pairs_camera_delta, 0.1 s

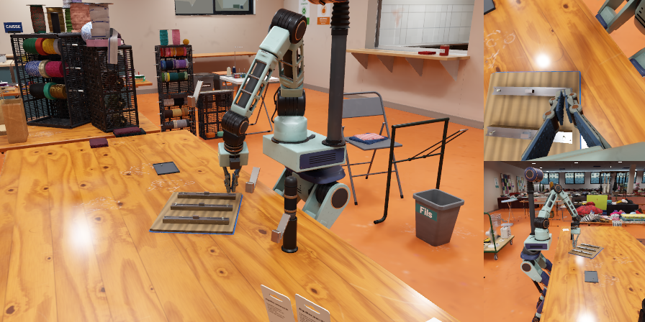R -39 90 1513, -6 75 66, 99 -6 16, 5. Base. Camera 620, -2 -95 -31

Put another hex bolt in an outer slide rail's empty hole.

position x=+0 y=+2 z=+1 rotation rx=-0.2 ry=+0.0 rz=-0.1 grip=-3 | base forward=+0 left=+0 turn_left=+0.0
